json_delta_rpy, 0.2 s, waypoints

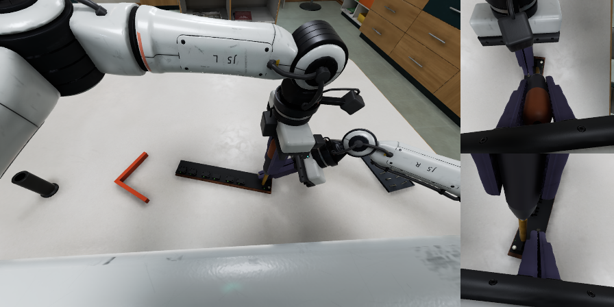R 381 -120 32, 7 71 -70, 100 -9 0, 2. L 357 -117 152, 1 0 -100, -100 0 -1, 32. Base. Camera 139 -3 523, 56 -3 -83, -5 -100 0

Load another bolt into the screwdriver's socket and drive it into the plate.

{"right": {"position": {"x": -0.4, "y": -0.3, "z": -7.8}, "rotation": {"roll": -0.6, "pitch": 0.3, "yaw": 0.0}, "grip": 0.00}, "left": {"position": {"x": 0.3, "y": 0.1, "z": 13.0}, "rotation": {"roll": -0.2, "pitch": 0.4, "yaw": 0.0}, "grip": 0.17}, "base": {"forward": 0.0, "left": -0.1, "turn_left": 0.0}}
